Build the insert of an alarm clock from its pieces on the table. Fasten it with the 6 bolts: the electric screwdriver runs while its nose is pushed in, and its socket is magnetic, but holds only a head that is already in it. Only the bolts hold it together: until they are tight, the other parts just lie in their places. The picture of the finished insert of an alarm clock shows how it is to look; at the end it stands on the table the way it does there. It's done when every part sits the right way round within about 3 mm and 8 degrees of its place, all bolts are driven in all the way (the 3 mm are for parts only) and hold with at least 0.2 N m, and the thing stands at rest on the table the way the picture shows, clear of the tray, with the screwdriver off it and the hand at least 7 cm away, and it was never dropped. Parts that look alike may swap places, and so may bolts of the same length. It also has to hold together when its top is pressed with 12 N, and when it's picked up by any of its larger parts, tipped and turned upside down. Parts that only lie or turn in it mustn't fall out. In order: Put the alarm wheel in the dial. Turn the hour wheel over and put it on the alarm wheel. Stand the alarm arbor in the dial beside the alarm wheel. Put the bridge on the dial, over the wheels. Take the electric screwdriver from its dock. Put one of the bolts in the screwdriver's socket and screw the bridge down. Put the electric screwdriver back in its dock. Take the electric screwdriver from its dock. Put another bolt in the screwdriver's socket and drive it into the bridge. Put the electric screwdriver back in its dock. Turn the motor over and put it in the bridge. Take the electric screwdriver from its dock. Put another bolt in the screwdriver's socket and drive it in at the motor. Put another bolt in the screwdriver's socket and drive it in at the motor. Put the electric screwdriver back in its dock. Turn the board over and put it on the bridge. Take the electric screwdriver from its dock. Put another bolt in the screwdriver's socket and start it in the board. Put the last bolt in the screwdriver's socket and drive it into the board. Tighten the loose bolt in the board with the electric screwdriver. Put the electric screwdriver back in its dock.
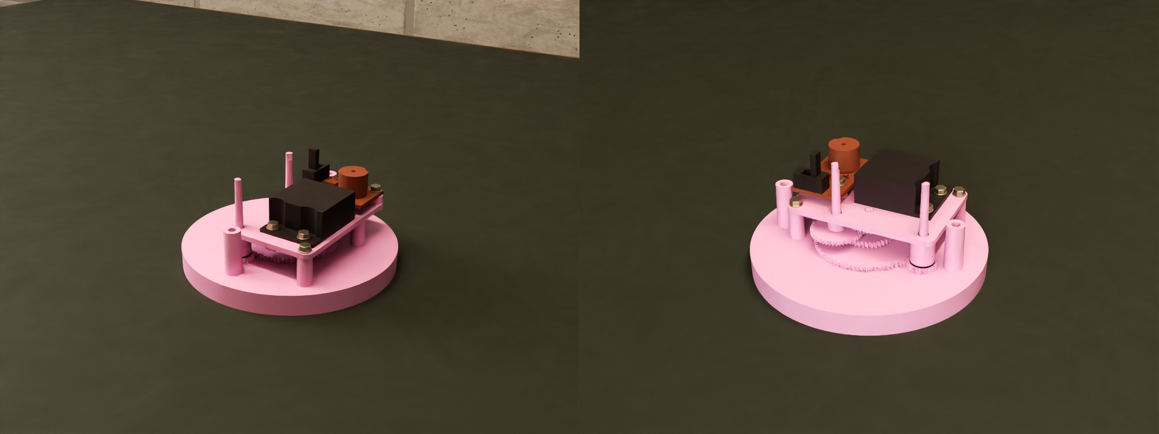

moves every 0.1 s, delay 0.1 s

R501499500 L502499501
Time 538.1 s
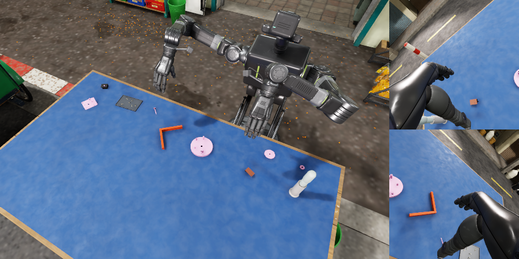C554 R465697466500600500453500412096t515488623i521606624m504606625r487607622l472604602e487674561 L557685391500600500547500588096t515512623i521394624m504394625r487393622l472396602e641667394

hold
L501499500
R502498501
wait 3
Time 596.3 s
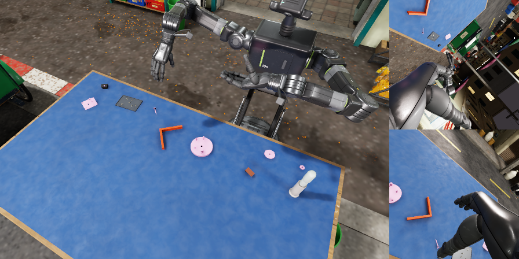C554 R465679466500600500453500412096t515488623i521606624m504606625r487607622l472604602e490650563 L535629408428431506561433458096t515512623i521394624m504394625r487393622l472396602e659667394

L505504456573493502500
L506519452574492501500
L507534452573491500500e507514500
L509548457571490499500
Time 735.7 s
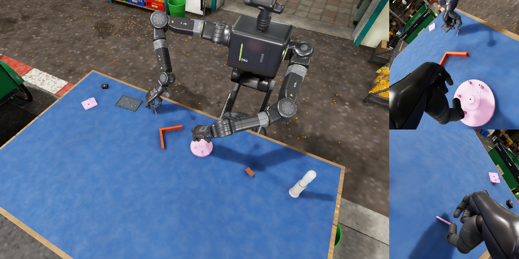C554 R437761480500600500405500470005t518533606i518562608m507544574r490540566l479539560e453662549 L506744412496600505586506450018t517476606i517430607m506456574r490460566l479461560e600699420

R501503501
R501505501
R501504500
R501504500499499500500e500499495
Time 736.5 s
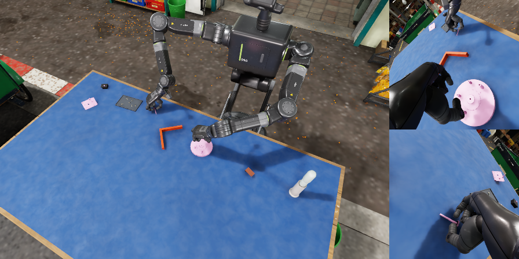C554 R437765480501600499405500469005t518533606i518562608m507544574r490540566l479539560e452662545 L506744412496600504586506450018t517476606i517430607m506456574r490460566l479461560e600698419

R501500501e500496493
R501500501 Le499500500
R501500501e500499496
R501503502 L502502501500500500500e500505498
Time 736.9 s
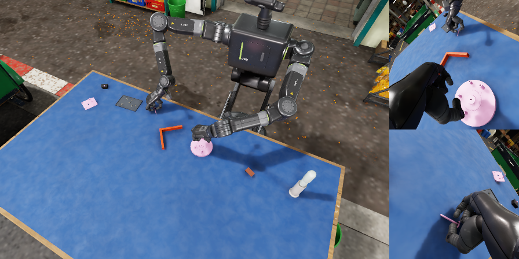C554 R437767481501600500405501469005t518533606i518562608m507544574r490540566l479539560e452662544 L507745412497600505586505450018t517476606i517430607m506456574r490460566l479461560e600698420

Re500497496
R501502501 Le500503499
R501499500 L501498501
hold
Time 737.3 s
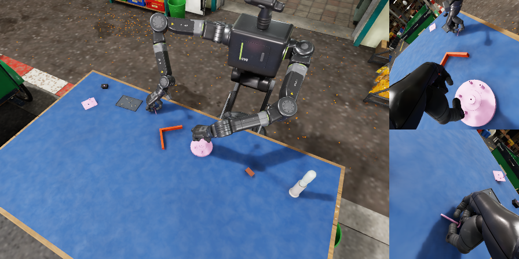C554 R436767480500600499405500469005t518533606i518561607m507544574r490540566l479539560e452662544 L507745412496600504586506450018t517476606i517430607m506456574r490460566l479461560e601699420

hold
hold
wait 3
L501499500
R501498499e500496494
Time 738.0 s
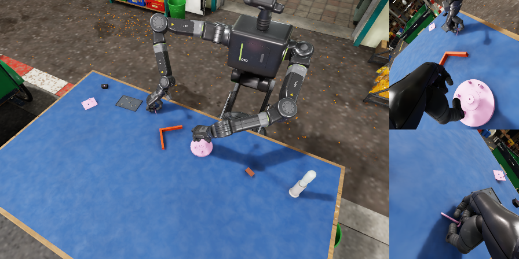C554 R436767481500600499405500469005t518533606i518562608m507544574r490540566l479539560e452662544 L507745412496600504586506450018t517476606i517430607m506456574r490460566l479461560e601699420

Le498499502
R501498499e501495492
hold
hold
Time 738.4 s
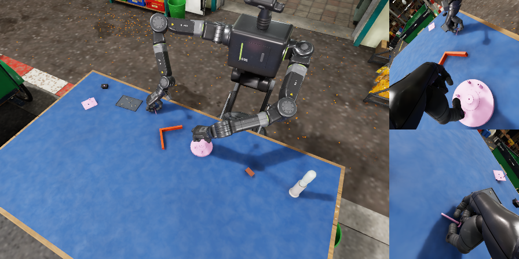C554 R436767480500600499405500469005t518533606i518562608m507544574r490540566l479539560e453660542 L506745412496600504586506450018t517476606i517430607m506456574r490460566l479461560e600698420

hold
Rt500501500i500499500
Rt500505500i501495500
hold
Ri501495500
Ri501495500
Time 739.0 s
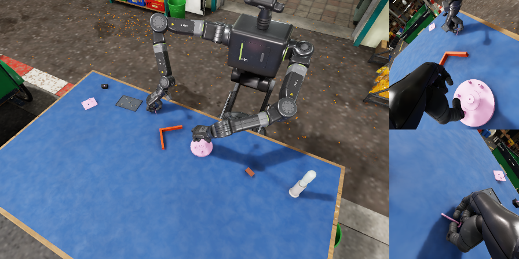C554 R436767480500600499405500469000t518537606i519557608m507544574r490540566l479539560e453660542 L506745412496600504586506450018t517476606i517430607m506456574r490460566l479461560e601698420

Ri500495500
Rt500501500i500495499
Rt500499500i500499499
Rt500501498i500498498m500500498r500501498l500501498
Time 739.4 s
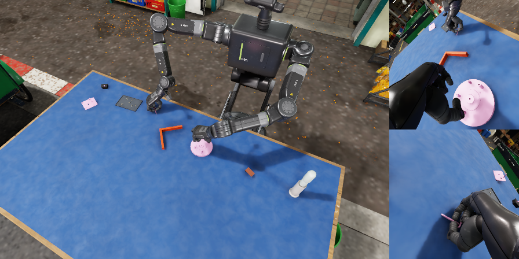C554 R436767480500600499405500469000t518537607i519553608m507544574r490540566l479539560e453660542 L507745412496600504586506450018t517476606i517430607m506456574r490460566l479461560e601698420

Rm500500497r500500497l501500497
Rt500503498i500497499m500500497l501500497
R501497500m500500497r500500497l500500497
R501494500m500500497r500500497
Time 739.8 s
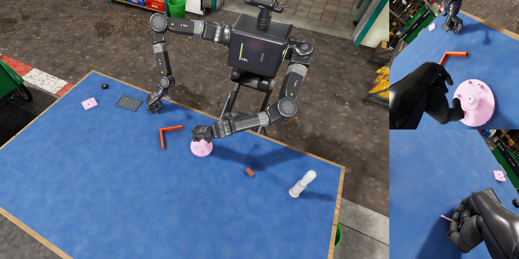C554 R436767480500600499405500469000t518537605i519552608m507544571r490540563l479539557e453660542 L506745412496600504586506450018t517476606i517430607m506456574r490460566l479461560e601698420

R500490500m500500497l500501498
R500486500m500500497r500501498l500501498
R501479500
R502471500l500501499
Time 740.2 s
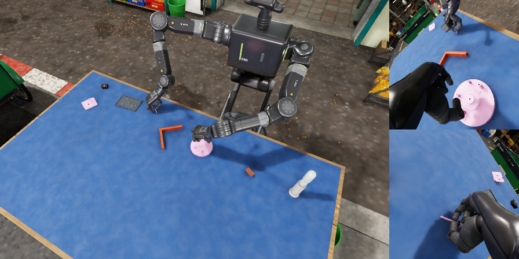C554 R436762480500600499405500469000t517537605i519552608m507544567r490541560l479540554e453658545 L506745412496600504586506450018t517476606i517430607m506456574r490460566l479461560e601698420

R502471501r500501499
R502477501
R501486501
R501494501
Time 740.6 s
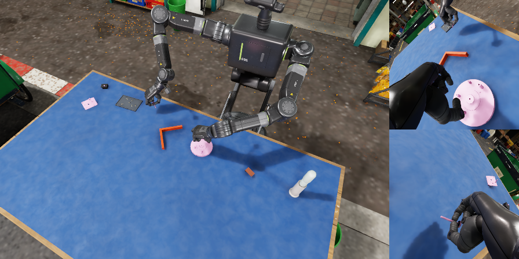C554 R436752480500600499405500469000t517537605i519552608m507544566r490542559l479541554e454655551 L507745412496600504586506450018t517476606i517430607m506456574r490460566l479461560e600698420

hold
hold
hold
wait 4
Ri501497499
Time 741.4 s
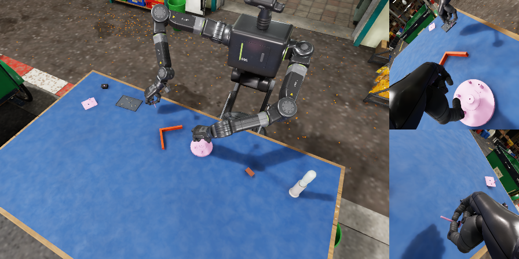C554 R436752480500600499405500469000t517537605i519552608m507544566r490542559l479541554e454654551 L506745412496600504586506450018t517476606i517430607m506456574r490460566l479461560e600698420

hold
hold
Rt501503499
hold
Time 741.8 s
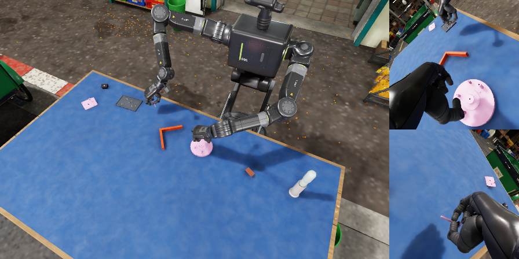C554 R436752480500600499405500469000t517537605i520551608m507544566r490542559l479541554e454654551 L506745412496600504586506450018t517476606i517430607m506456574r490460566l479461560e600698420

hold
hold
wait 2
Ri500497498
hold
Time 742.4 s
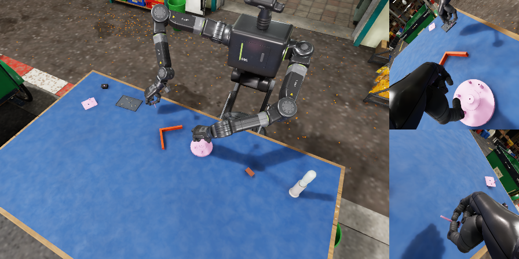C554 R436752480500600499405500469000t518537606i520551608m507544566r490542559l479541554e454654551 L506745412496600504586506450018t517476606i517430607m506456574r490460566l479461560e600698420

hold
hold
Rt500503499
hold
